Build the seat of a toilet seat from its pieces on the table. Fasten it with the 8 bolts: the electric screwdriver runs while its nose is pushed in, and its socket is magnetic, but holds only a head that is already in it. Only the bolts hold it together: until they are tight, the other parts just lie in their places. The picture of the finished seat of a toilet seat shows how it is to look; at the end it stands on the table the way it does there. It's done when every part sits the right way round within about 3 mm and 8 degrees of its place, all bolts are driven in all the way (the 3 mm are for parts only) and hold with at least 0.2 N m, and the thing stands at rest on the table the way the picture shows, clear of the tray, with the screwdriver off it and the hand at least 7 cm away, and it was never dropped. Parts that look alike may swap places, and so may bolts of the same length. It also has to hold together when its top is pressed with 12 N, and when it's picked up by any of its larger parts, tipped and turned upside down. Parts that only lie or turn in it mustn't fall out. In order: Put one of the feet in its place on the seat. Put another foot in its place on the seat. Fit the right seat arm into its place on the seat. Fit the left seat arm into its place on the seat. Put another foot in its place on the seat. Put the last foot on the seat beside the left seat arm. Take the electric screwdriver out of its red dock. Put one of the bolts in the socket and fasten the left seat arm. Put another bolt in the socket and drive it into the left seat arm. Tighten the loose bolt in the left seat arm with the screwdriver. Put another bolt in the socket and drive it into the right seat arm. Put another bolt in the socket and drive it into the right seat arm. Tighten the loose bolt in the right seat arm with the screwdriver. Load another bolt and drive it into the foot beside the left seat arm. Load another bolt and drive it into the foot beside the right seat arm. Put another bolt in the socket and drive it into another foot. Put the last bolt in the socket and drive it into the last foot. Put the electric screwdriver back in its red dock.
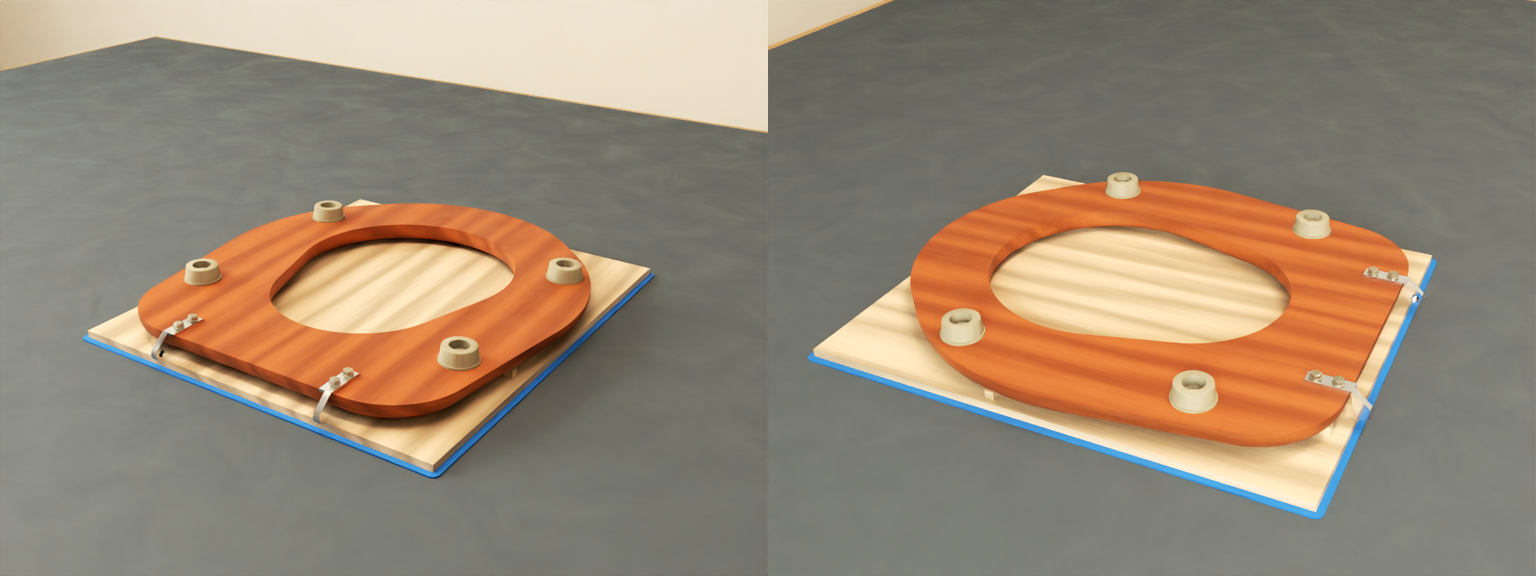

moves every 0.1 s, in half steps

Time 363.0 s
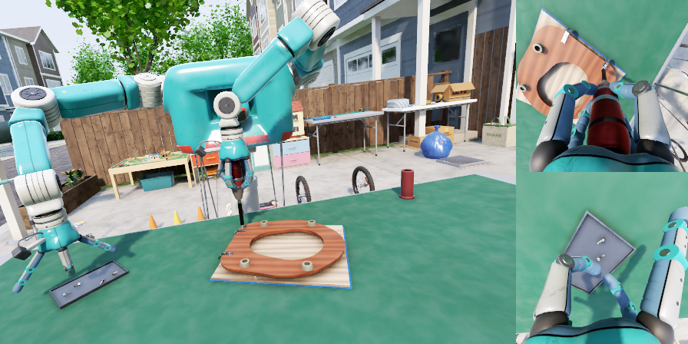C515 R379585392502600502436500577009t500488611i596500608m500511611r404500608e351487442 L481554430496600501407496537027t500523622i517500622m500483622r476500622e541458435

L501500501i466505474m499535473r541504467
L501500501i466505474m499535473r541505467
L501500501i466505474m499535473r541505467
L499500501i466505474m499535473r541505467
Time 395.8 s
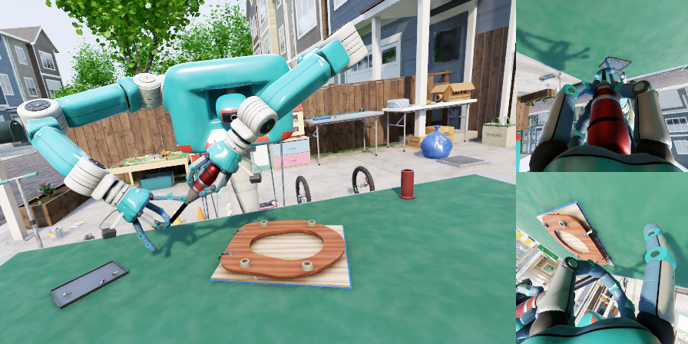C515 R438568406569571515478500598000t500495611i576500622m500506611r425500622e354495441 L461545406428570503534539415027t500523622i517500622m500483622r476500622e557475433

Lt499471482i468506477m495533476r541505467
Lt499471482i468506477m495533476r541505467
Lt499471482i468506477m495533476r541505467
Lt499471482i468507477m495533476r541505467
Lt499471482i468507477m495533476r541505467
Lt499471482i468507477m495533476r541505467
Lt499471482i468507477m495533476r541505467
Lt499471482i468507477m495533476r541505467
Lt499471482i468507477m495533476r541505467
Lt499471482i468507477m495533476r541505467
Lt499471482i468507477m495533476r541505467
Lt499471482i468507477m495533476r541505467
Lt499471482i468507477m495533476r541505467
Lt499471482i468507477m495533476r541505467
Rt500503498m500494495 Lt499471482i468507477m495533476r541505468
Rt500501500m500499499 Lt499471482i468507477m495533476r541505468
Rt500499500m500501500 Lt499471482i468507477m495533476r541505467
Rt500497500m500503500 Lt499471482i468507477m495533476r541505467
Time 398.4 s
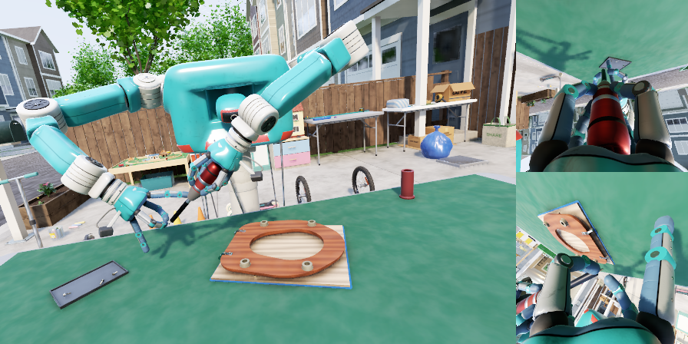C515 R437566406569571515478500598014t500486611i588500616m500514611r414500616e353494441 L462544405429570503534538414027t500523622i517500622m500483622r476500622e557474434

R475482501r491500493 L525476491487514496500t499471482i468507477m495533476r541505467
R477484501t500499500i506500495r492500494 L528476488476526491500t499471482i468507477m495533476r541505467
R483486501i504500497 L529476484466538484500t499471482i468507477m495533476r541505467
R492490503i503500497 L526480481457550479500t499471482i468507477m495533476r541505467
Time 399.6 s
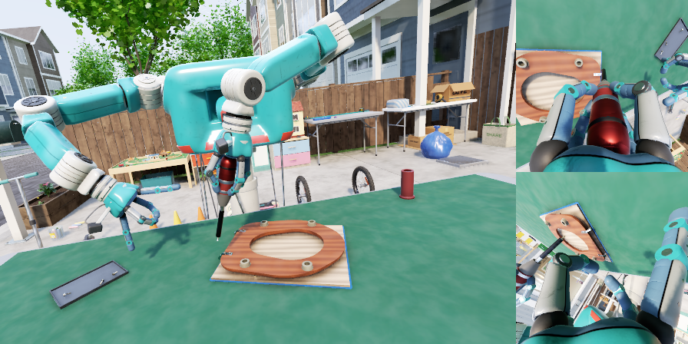C515 R432564406569571515478500598016t500485611i596500609m500515611r405500610e350492444 L479544393470595501422476443027t500523622i517500622m500483622r476500622e549469433

L515516481479580475500t499470481i468507477m495533475r541505467
L512520484484578474500t499471482i468507477m495533476r541505467
L511520488487572476500t499471482i468507477m495533476r541505467
L508518494492558482500t499471482i468507477m495533476r541505467
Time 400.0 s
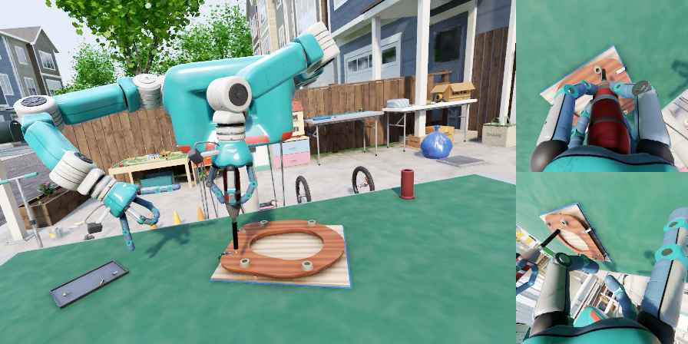C515 R432564406569571515478500598016t500485611i596500609m500515611r405500610e350492444 L483549389489599500401489499027t500523622i517500622m500483622r476500622e540473433

L507516496494542486500t499471481i468507477m495533475r541505467
R500498503 L503510497497524492500t499470481i468507477m495533475r541505467
L500504500498512496500t499471482i468507477m495533476r541505467
Lt499471482i468507477m495533476r541505467
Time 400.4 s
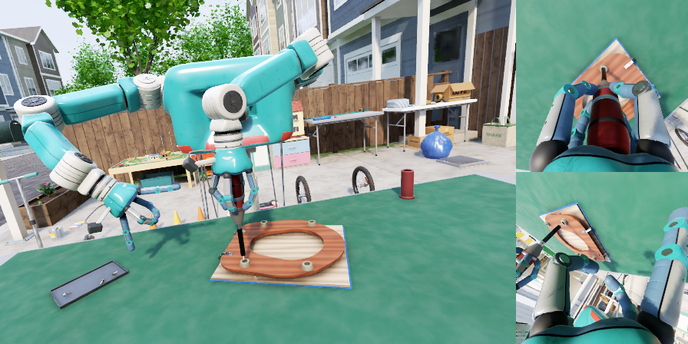C515 R432564406569571515478500598016t500485611i596500609m500515611r405500610e350492444 L484553387497600499402497521027t500523622i517500622m500483622r476500622e536476433

Lt499471482i468507477m495533476r541505467
Lt499471482i468507477m495533476r541505467
Lt499471481i468507477m495533475r541505467
Lt499471481i468507477m495533475r541505467
Lt499471482i468507477m495533476r541505467
Lt499471482i468507477m495533476r541505467
Lt499471482i468507477m495533476r541505467
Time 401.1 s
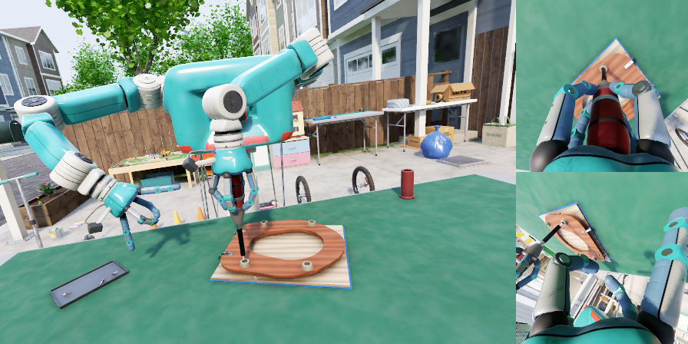C515 R432564406569571515478500598016t500485611i596500609m500515611r405500610e350492444 L484553387497600499402497521027t500523622i517500622m500483622r476500622e536476433

Lt499471482i468507477m495533476r541505467
Lt499471482i468507477m495533476r541505467
Lt499471482i468507477m495533476r541505467
Lt499471482i468507477m495533476r541505467
Lt499471482i468507477m495533476r541505467
Lt499471482i468507477m495533476r541505467
Lt499471482i468507477m495533476r541505467
Lt499471482i468507477m495533476r541505467
Lt499471482i468507477m495533476r541505467
L501496501t499471482i468507477m495533476r541505467
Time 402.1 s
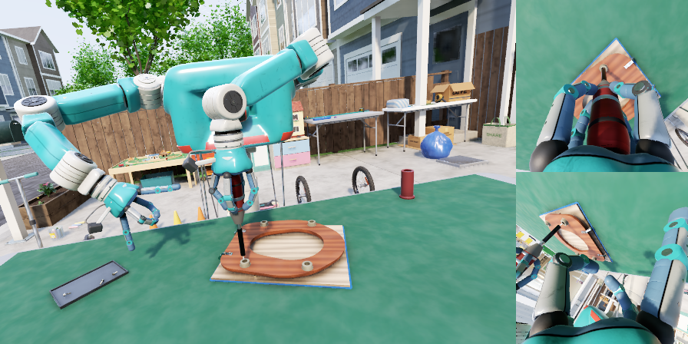C515 R432564406569571515478500598016t500485611i596500609m500515611r405500610e350492444 L484553387497600499402497521027t500523622i517500622m500483622r476500622e536476433

L501498501t499471482i468507477m495533476r541505467
L500502503t499471482i468507477m495533476r541505467
L500504503t499471482i468507477m495533476r541505467
L502502504t499471482i468507477m495533476r541505467
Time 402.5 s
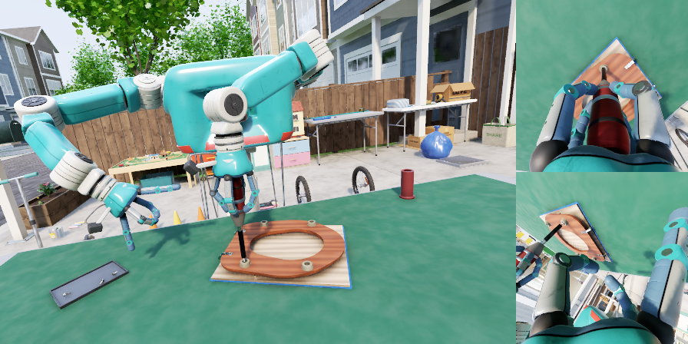C515 R432564406569571515478500598016t500485611i596500609m500515611r405500610e350492444 L484554388497600499402497521027t500523622i517500622m500483622r476500622e536476433

L502500504t499471482i468507477m495533476r541505467
L500500503t499471482i468507477m495533476r541505467
L499500501t499471482i468507477m495533476r541505467
L499500501t499471482i468507477m495533476r541505467
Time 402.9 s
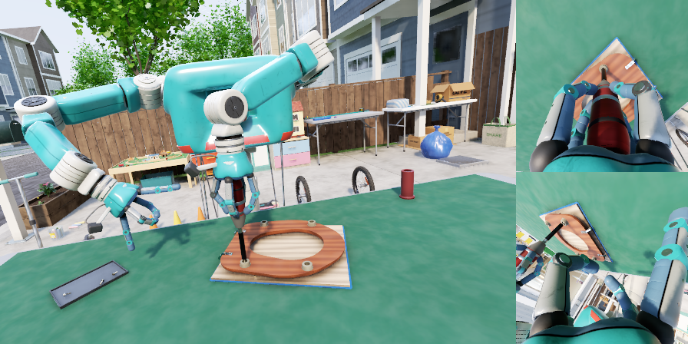C515 R432564406569571515478500598016t500485611i596500609m500515611r405500610e350492444 L484555388497600499402497521027t500523622i517500622m500483622r476500622e536477433

L501500501t499471482i468507477m495533476r541505467
L501500501t499471482i468507477m495533476r541505467
L500500503t499471482i468507477m495533476r541505467
L500502503t499471482i468507477m495533475r541505467
L500496503t499471482i468507477m495533476r541505467
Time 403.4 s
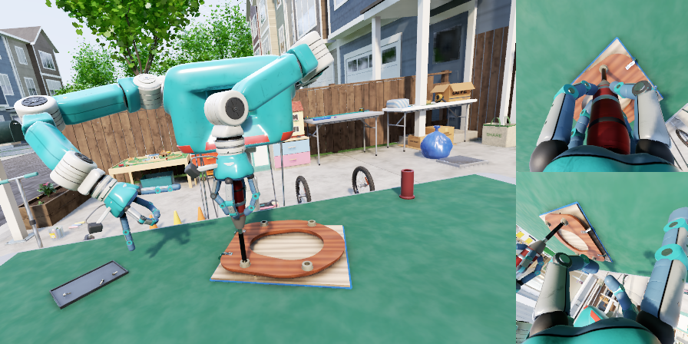C515 R432564406569571515478500598016t500485611i596500609m500515611r405500610e350492444 L484556388497600499402497521027t500523622i517500622m500483622r476500622e536478433

Lt499471482i468507477m495533476r541505467
Lt499471482i468507477m495533476r541505467
Lt499471482i468507477m495533475r541505467
Lt499471482i468507477m495533475r541505467
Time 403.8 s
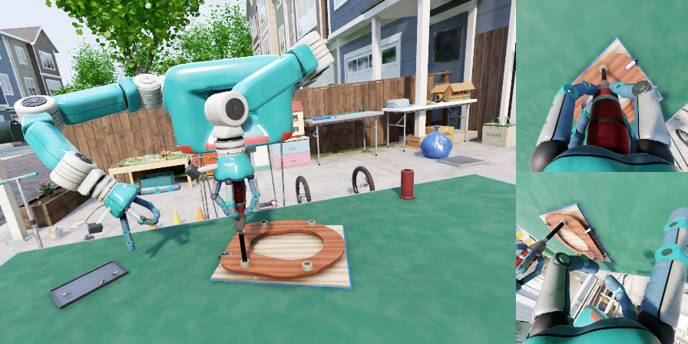C515 R432564406569571516478500598016t500485611i596500609m500515611r405500610e350492444 L484556388497600499402497521027t500523622i517500622m500483622r476500622e536478433

Lt499471482i469507477m495533476r541505467
Lt499471482i469507477m495533476r541505467
Lt499471482i469507477m495533476r541505467
Lt499471482i469507478m495533476r541505467
Lt499471482i469507478m495533476r541505467
Lt499471482i469507478m495533476r541505467
Lt499471482i469507478m495533476r541505467
Lt499471482i469507478m495533476r541505467
Lt499471482i469507478m495533476r541505467
Lt499471482i469507478m495533476r541505467
L499496501t499471482i469507478m495533476r541505467
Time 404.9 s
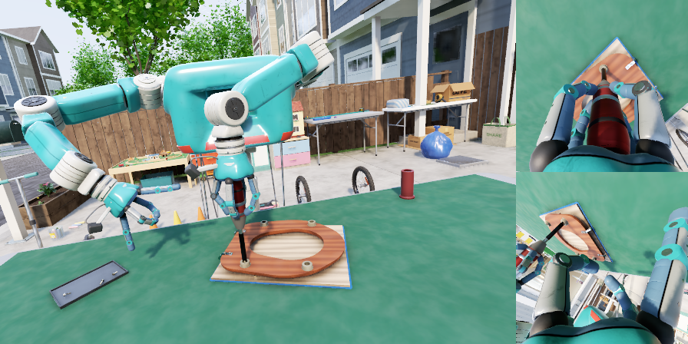C515 R432564406569571515478500598016t500485611i596500609m500515611r405500610e350492444 L484556388497600499402497521027t500523622i517500622m500483622r476500622e536477433

L500500503t499471482i469507478m495533476r541505467
L500502503t499471482i469507478m495533476r541505467
L500500503t499471482i469507478m495533476r541505467
L500498503t499471482i469507478m495533476r541505467
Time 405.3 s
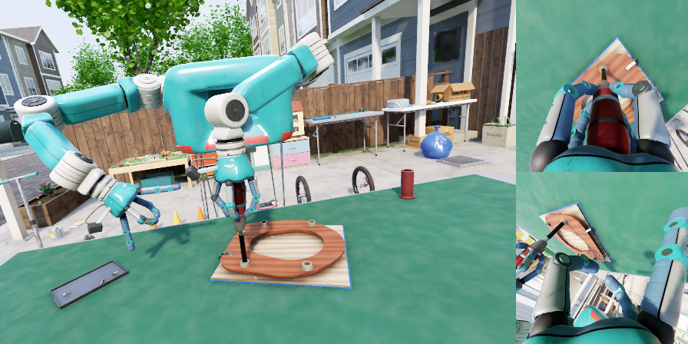C515 R432564406569571515478500598016t500485611i596500609m500515611r405500610e350492444 L484557388497600499402497521027t500523622i517500622m500483622r476500622e536478433

L500498503t499471482i469507478m495533476r541505467
Lt499471482i469507478m495533476r541505467
Lt499471482i469507478m495533476r541505467
L500496503t499471482i469507478m495533476r541505467
Lt499471482i469507478m495533476r541505467
Lt499471482i469507478m494533476r541505467
Lt499471482i469507478m494533476r541505467
Lt499471482i469507478m494533476r541505467
Lt499471482i469507478m494533476r541505467
Lt499471482i469507478m494533476r541505467
Lt499471482i469507478m494533476r541505467
Lt499471482i469507478m494533476r541505467
Lt499471482i469507478m494533476r541505467
Lt499471482i469507478m494533476r541505467
Lt499471482i469507478m494533476r541505467
Lt499471482i469507478m494533476r541505467
Lt499471482i469507478m494533476r541505467
L499494501t499471482i469507478m494533476r541505467
L499492501t499471482i469507478m494533476r541505467
Lt499471482i469507478m494533476r541505467
L500490503t499471482i469507478m494533476r541505467
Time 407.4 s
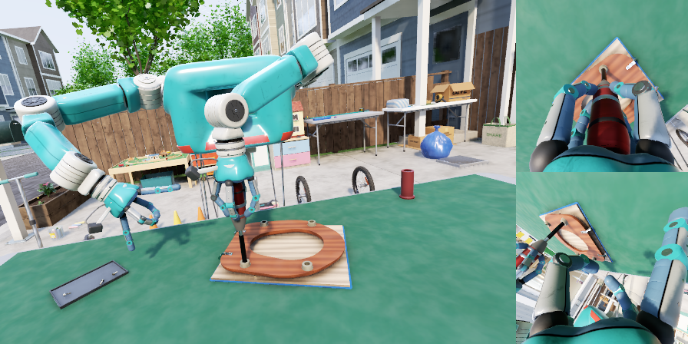C515 R432564406569571515478500598016t500485611i596500609m500515611r405500610e350492444 L484557388497600499402497521027t500523622i517500622m500483622r476500622e536478433

Lt499471482i469507478m494533476r541505467
Lt499471482i469507478m494533476r541505467
Lt499471482i469507478m494533476r541505467
L499498501t499471482i469507478m494533476r541505467
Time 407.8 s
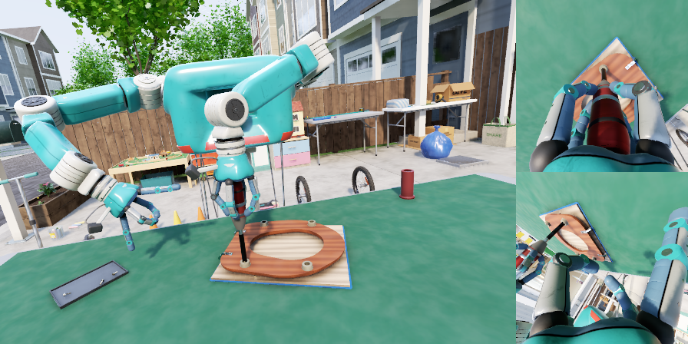C515 R432564406569571515478500598016t500485611i596500609m500515611r405500610e350492444 L484556388497600499402497521027t500523622i517500622m500483622r476500622e536478433

L500498503t499471482i469507478m494533476r541505467
L500498503t499471482i469507478m494533476r541505467
L500498503t499471482i469507478m494533476r541505467
L500498503t499471482i469507478m494533476r541505467
Lt499471482i469507478m494533476r541505467
Lt499471482i469507478m494533476r541505467
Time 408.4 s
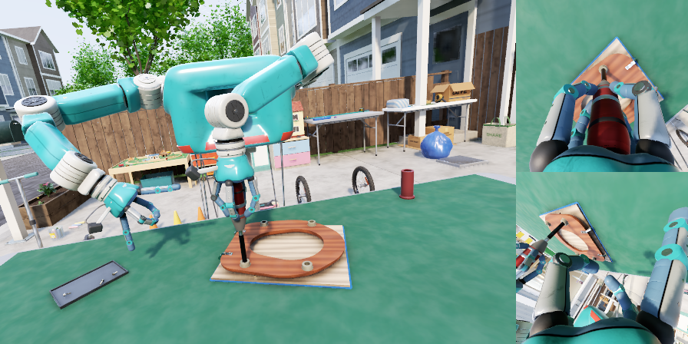C515 R432564406569571515478500598016t500485611i596500609m500515611r405500610e350492444 L484557388497600499402497521027t500523622i517500622m500483622r476500622e536478433

Lt499471482i469507478m494533476r541505467
Lt499471482i469507478m494533476r541505467
Lt499471482i469507478m494533476r541505467
Lt499471482i469507478m494533476r541505467
Lt499471482i469507478m494533476r541505467
Lt499471482i469507478m494533476r541505467
Lt499471482i469507478m494533476r541505467
Lt499471482i469507478m494533476r541505467
Lt499471482i469507478m494533476r541505467
Lt499471482i469507478m494533476r541505467
Lt499471482i469507478m494533476r541505467
Lt499471482i469507478m494533476r541505467
Lt499471482i469507478m494533476r541505467
Lt499471482i469507478m494533476r541505467
Lt499471482i469507478m494533476r541505467
Lt499471482i469507478m494533476r541505467
Lt499471482i469507478m494533476r541505467
Lt499471482i469507478m494533476r541505467
Lt499471482i469507478m494533476r541505467
Lt499471482i469507478m494533476r541505467
Lt499471482i469507478m494533475r541505467
Lt499471482i469507479m494533476r541505467
Lt499471482i469507479m494533476r541505467
Lt499471482i469507478m494533476r541505467
Lt499471482i469507478m494533476r541505467
Lt499471482i469507479m494533476r541505467
Lt499471482i469507479m494533476r541505467
Lt499471482i469507479m494533476r541505467
L499500501t499471482i469507479m494533476r541505467
L499504501t499471482i469507479m494533476r541505467
L499508501t499471482i469507479m494533476r541505467
L501508501t499471482i469507479m494533476r541505467
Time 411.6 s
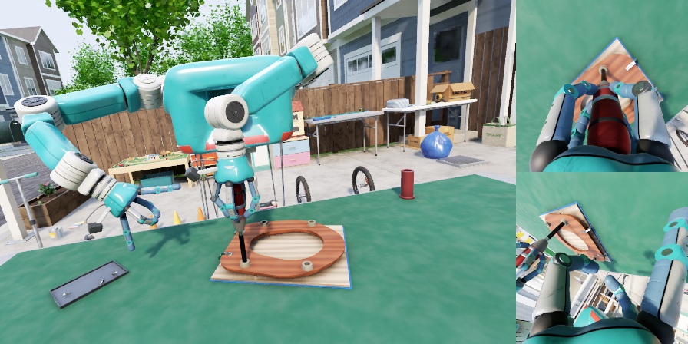C515 R432564406569571515478500598016t500485611i596500609m500515611r405500610e350492444 L484558388497600499402497521027t500523622i517500622m500483622r476500622e536479433

L501508501t499471482i469507479m494533476r541505467
L500508503t499471482i469507479m494533476r541505467
L500510503t499471482i469507479m494533476r541505467
L499510501t499471482i469507479m494533476r541505467
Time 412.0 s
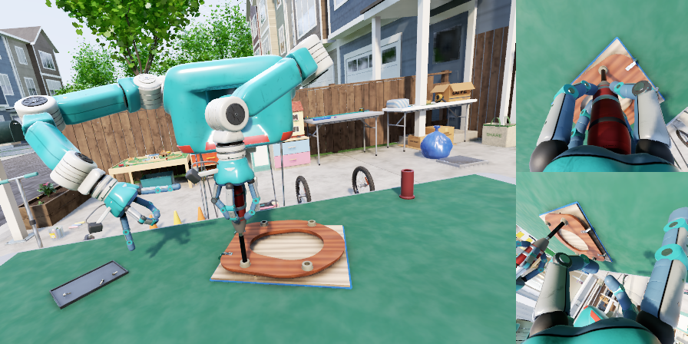C515 R432564406569571515478500598016t500485611i596500609m500515611r405500610e350492444 L484558388497600499402497521027t500523622i517500622m500483622r476500622e536479433

Lt499471482i469507479m494533476r541505467
L501512501t499471482i469507478m494533476r541505467
Lt499471482i469507478m494533476r541505467
Lt499471482i469507479m494533476r541505468
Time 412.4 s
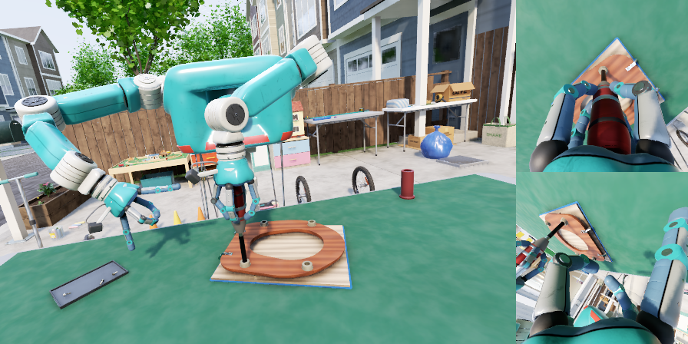C515 R432564406569571515478500598016t500485611i596500609m500515611r405500610e350492444 L484559388497600499402497521027t500523622i517500622m500483622r476500621e535480433

L501510501t499471482i470507479m494533476r541505468
Lt499471482i470507479m494533476r541505468
Lt499471482i470507479m494533476r541505468
Lt499471482i470507479m494533476r541505468
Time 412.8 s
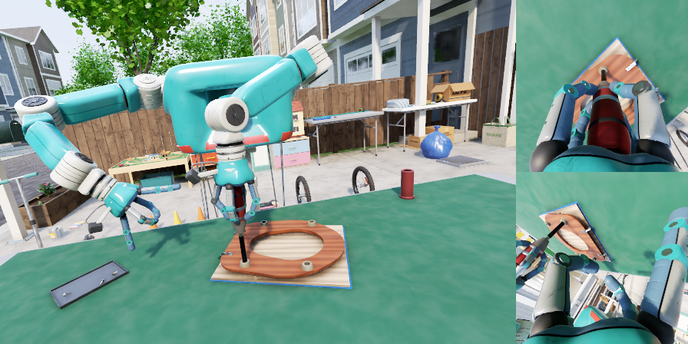C515 R432564406569571515478500598016t500485611i596500609m500515611r405500610e350492444 L484559388497600499402497521027t500523622i517500622m500483622r476500621e535480433

Lt499471482i470507479m494533476r541505467
Lt499471482i470507479m494533476r541505467
Lt499471482i470507479m494533476r541505468
Lt499471482i470507479m494533476r541505467
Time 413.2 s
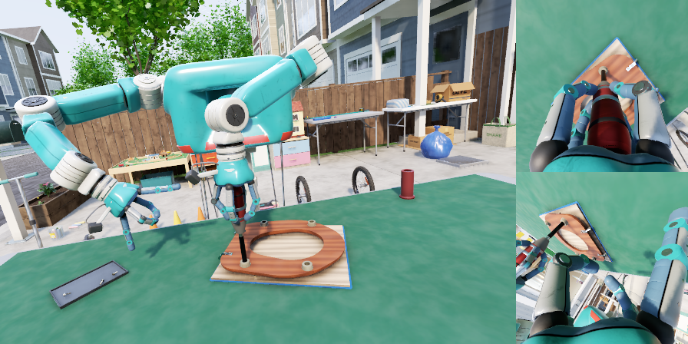C515 R432564406569571515478500598016t500485611i596500609m500515611r405500610e350492444 L484559388497600499402497521027t500523622i517500622m500483622r476500621e535480433

Lt499471482i470507479m494533476r541505467
L500510503t499471482i470507479m494533476r541505467
Lt499471482i470507479m494533476r541505467
Lt499471482i470507479m494533476r541505467
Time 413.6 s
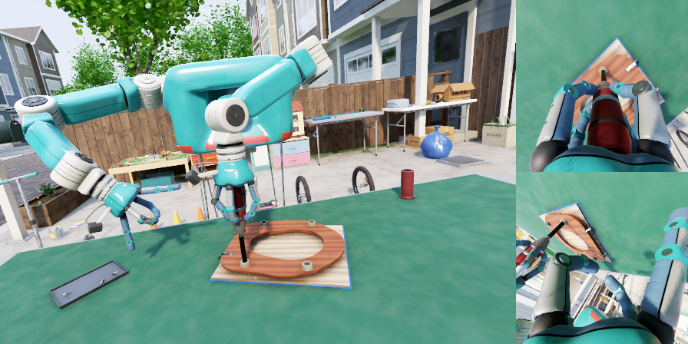C515 R432564406569571515478500598016t500485611i596500609m500515611r405500610e350492444 L484559388497600499402497521027t500523622i517500622m500483622r476500621e535480433

L500510503t499471482i470507479m494533476r541505467
Lt499471482i470507479m494533476r541505467
L503510503t499471482i470507479m494533476r541505467
R503498500499502501500 Lt499471482i470507479m494533476r541505467
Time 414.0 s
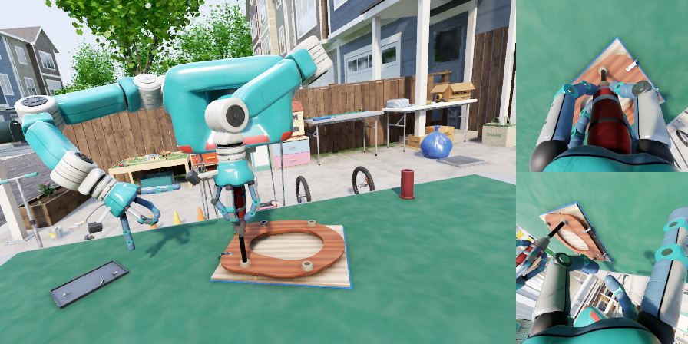C515 R432564406569571515478500598016t500485611i596500609m500515611r405500610e350492444 L484559388497600499402497521027t500523622i517500622m500483622r476500621e535480433

R511500500495504506500 Lt499471482i470507479m494533476r541505467
R528504499486510515500 L500512503t499471482i470507479m494533476r541505467
R547506497478518521500m500499500 Lt499471482i470507479m494533476r541505467
R552504497475518521500t500501500 Lt499471482i470507479m494533476r541505468
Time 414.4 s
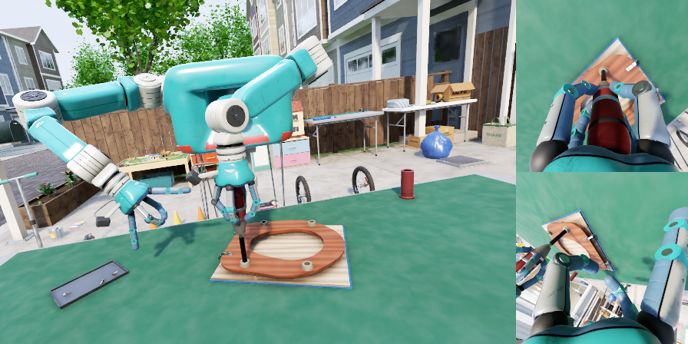C515 R438565406562578503486508599016t500485611i596500609m500515611r405500610e353488440 L484559388497600499402497521027t500523622i517500622m500483622r476500621e535480433

R548502498479514519500 Lt499471482i470507479m494533476r541505468
R544506500482514516500 Lt499471482i470507479m494533476r541505468
R544508500482514516500 L500512503t499471482i470507479m494533476r541505468
R548512498479516519500e533548479 Lt499471482i470507479m494533476r541505468
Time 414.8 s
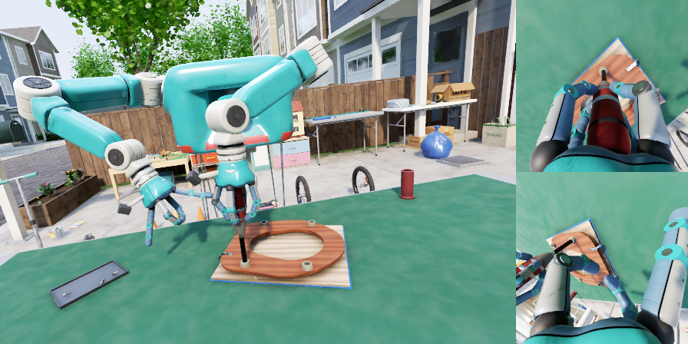C515 R447567405552584487493520598014t500486611i596500609m500514611r405500610e362483432 L484559388497600499402497521027t500523622i517500622m500483622r476500621e535480433

R558516494474522525500 Lt499471482i470507479m494533476r541505468
R570520489467526529500m500499500r499500499 L501512501t499471482i470507479m493533476r541505468
R582522486463528531500t500503498i497500502m500495497r500500499 Lt499471481i470507479m493533476r541505467
R580526485463528531500t500504497i495500504m500494496r503500502e639568466 Lt499471482i470507479m493533476r541505468
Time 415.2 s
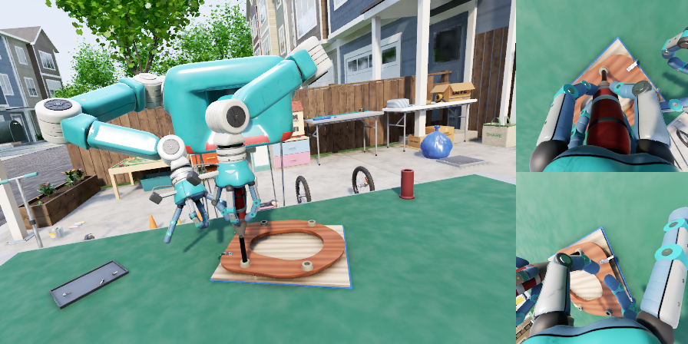C515 R462573403527587458504542591012t500487611i596500609m500513610r406500611e380500425 L484560388497600499402497521027t500523622i517500622m500483622r476500621e535480433

R573530484463528531500t500505497i495500504m500493496r505500504 Lt499471482i470507479m493533476r541505468
R567534484466526531500t500499502i503500498m500502502r497500497 Lt499471482i470507479m493533476r541505467
R555536480471522525500r496500496e633532507 Lt499471482i470507479m493533476r541505467
R539534479478516521500e609508509 Lt499471482i470507480m493533476r541505468
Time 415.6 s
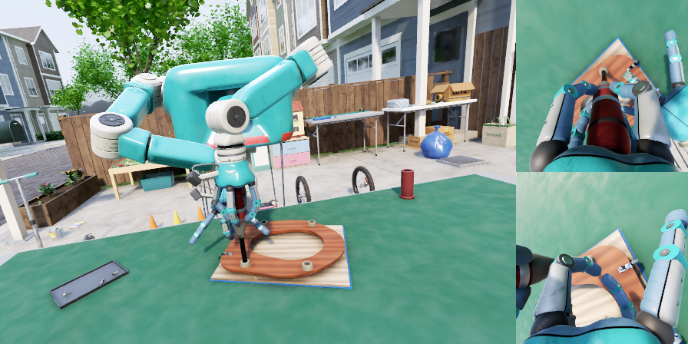C515 R476580398499576435508565576008t500489610i595500609m500510609r410500614e410510423 L484560388497600499402497520027t500523622i517500622m500483622r476500621e535480433

R522522482486510512500e568498506 Lt499471482i470507480m493533476r541505468
R508512488 Lt499471482i470507479m493533476r541505468
R500504494 Lt499471482i470507479m493533476r541505468
Lt499471482i470507480m493533476r541505468
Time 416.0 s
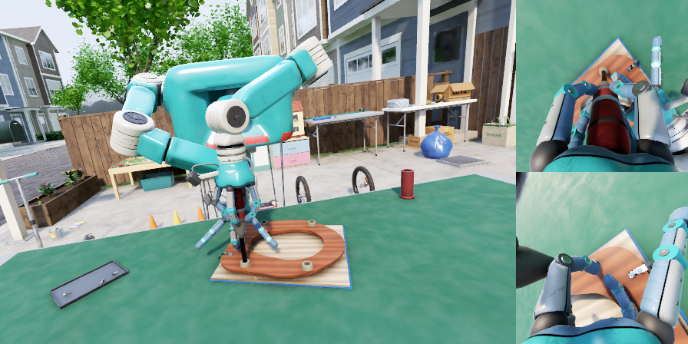C515 R479584395492572431508570571011t500488611i597500608m500512611r410500614e419510424 L484560388497600499402497521027t500523622i517500622m500483622r476500621e535480433

Lt499471482i470507480m493533476r541505468
Lt499471482i470507480m493533476r541505468
R500498500 Lt499471482i470507479m493533476r541505468
Re507490498 L502506504t499471482i470507480m493533476r541505468
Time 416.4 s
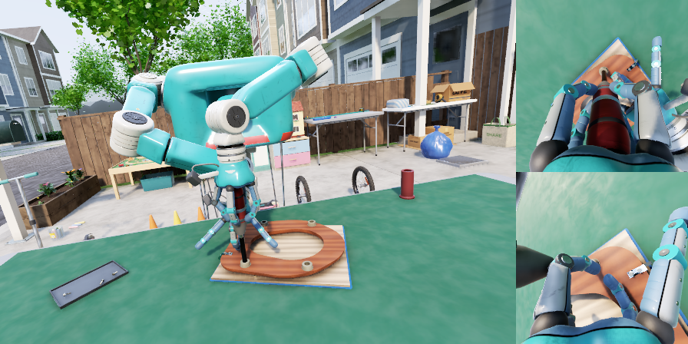C515 R479584395493572431508569571011t500488611i597500608m500512611r410500614e419510424 L484560388497600499402497521027t500523622i517500622m500483622r476500621e535480433

R500500500 L502502504t499471482i470507480m493533476r541505468
R500504500e511490497 L502496504t499471482i470507480m493533476r541505468
R499510501 L500490503t499471482i470507480m493533476r541505468
R500514500e510502504 L500490503t499471482i470507480m493533476r541505468
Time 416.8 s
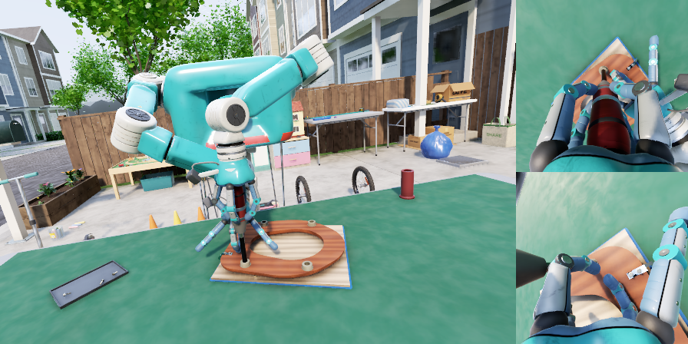C515 R479586395493572431508569571011t500488611i597500608m500512611r410500614e421509423 L484559388497600499402497521027t500523622i517500622m500483622r476500621e536479433

R499518501 L499492501t499471482i470507480m493533476r541505468
R499516501m500503502 L499490501t499471482i470507479m493533476r541505467
R499514501m500507505 L499486501t499471482i470507479m493533476r541505467
Rm500509506 L499480501t499471482i470507479m493533476r541505467
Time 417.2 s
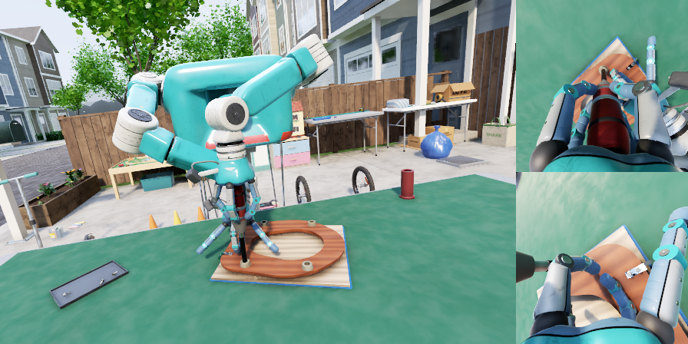C515 R479587395493573432508569572005t500488611i597500608m500506607r410500614e422509424 L484558388497600499402497521027t500523622i517500622m500482622r476500622e536479433

R499512499m500511507 L499476501t499471482i470507479m493533476r541505467
Rm500513507 L499476501t499471482i470507479m493533476r541505468
Rm500514508 L499474501i463500469m500538467r540500471
Rm500516508
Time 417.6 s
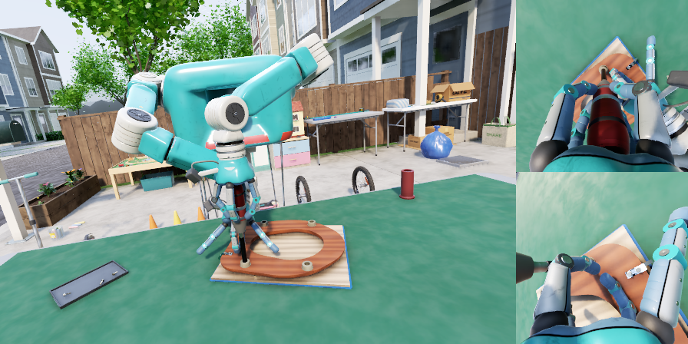C515 R479587395493573432508568573005t500488611i597500608m500506607r410500614e422509424 L484558388497600499402498521028t500524622i517500622m500482623r476500622e536479433

Rm500517508
Rm500518509
Rm500519509
Rm500520509 Lm500538468r541500470
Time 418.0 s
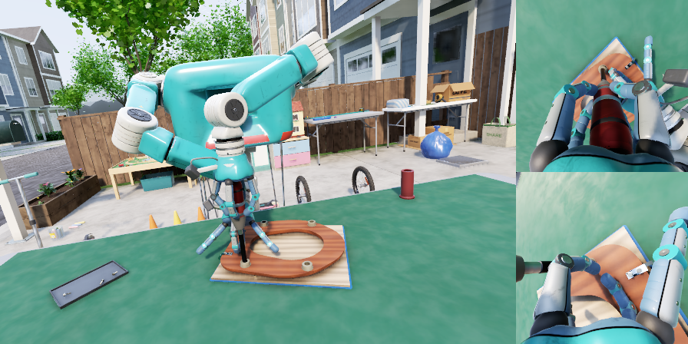C515 R479587395493573432508569572006t500488611i597500608m500507608r410500614e422509424 L484555388497600499402497521027t500524622i516500622m500483622r476500622e536477433

Rm500521509
Rm500522509
Rm500523510
Rm500524510 Li465500470
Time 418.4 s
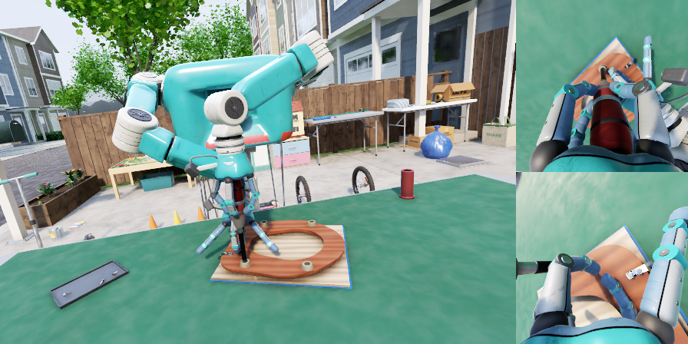C515 R479587395493573432508569572007t500488611i597500608m500508609r410500614e422509424 L484555388497600499402497521027t500524622i516500622m500483622r476500622e536477433

Rm500524510
Rm500525510
Rm500526510 Li465500471
Rm500527510
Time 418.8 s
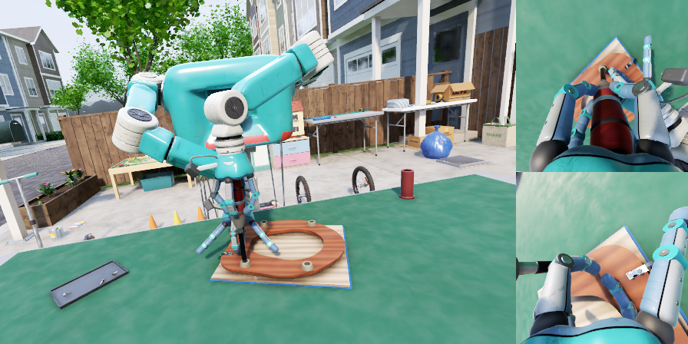C515 R479587395493573432508569572008t500488611i597500608m500509609r410500614e422509424 L484555388497600499402497521027t500524622i516500622m500483622r476500622e536477433

Rm500527510
Rm500528510
Rm500528510
R497514503m500529510 L501492499
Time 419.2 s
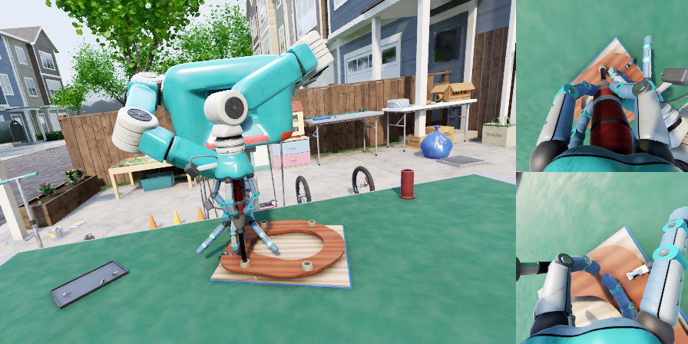C515 R479587394493573431508569572008t500488611i597500608m500509610r410500614e422509424 L484556388497600499402497521027t500524622i516500622m500483622r476500622e536477433

R499508504m500529510 L501486499
R496496507m500529510 L500476500
R496480516 L499466501
R494468524 L499462501
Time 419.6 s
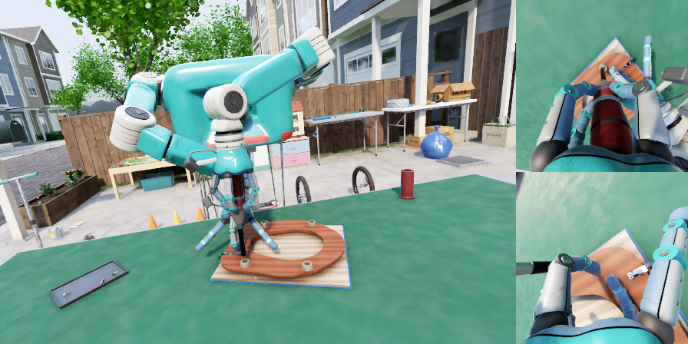C515 R479584395493573432508569572022t500488611i597500608m500523617r410500614e421507423 L484552388497600499402497521027t500524622i516500622m500483622r476500622e537475433

R492460529m500515503 L500470503
R494460527m500494498 L500482503
R495474520m500480493 L500490503
R498486511m500478492
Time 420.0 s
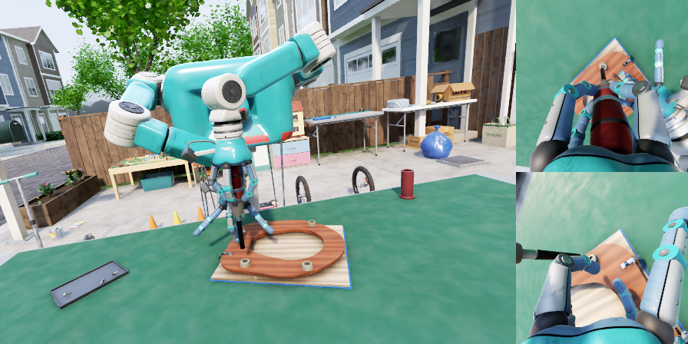C515 R477578400493572431508569572032t500487611i597500608m500533619r410500614e419504421 L484548388497600499402497521027t500524622i516500622m500483622r476500622e537472433

hold
Rm500492496 Lm499537469
Lm499537469
Lm499537469
